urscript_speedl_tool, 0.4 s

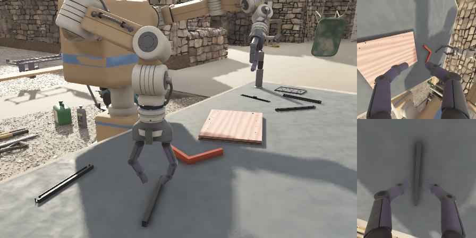R -59 379 675, 0 100 0, 99 0 -14, 27, tips 0 -22 146, 0 22 147. L 274 198 1198, -25 71 -65, -27 -70 -66, 35, tips 0 26 146, 0 -26 146. Base. Camera 1196, 0 33 95, 100 0 0

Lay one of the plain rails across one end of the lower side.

speedl(in_tool([0.005, 0.004, 0.038, 0.00, -0.01, 0.01]), a=5) # right
rq_move(200) # right
set_thumb([0.000, 0.000, 0.000]) # right
set_index([0.000, 0.000, 0.000]) # right
speedl(in_tool([0.000, 0.000, 0.000, 0.00, 0.00, 0.00]), a=5) # left
rq_move(182) # left
set_thumb([0.000, 0.000, 0.000]) # left
set_index([0.000, 0.000, 0.000]) # left
set_base([0.000, 0.000, 0.000])
